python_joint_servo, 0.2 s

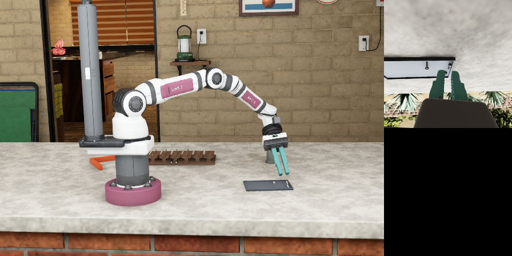R joints 50 74 52 -70 95 -68, 180 -464 37, -69 -20 -70, 15 -98 13, 10. Camera -1460 -347 487, 98 11 -18, 11 -99 -2
arm.servo_j([0.877, 1.287, 0.903, -1.227, 1.666, -1.182])
arm.gripper.move(0.010)

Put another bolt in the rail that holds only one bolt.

arm.servo_j([0.886, 1.312, 0.862, -1.231, 1.689, -1.196])
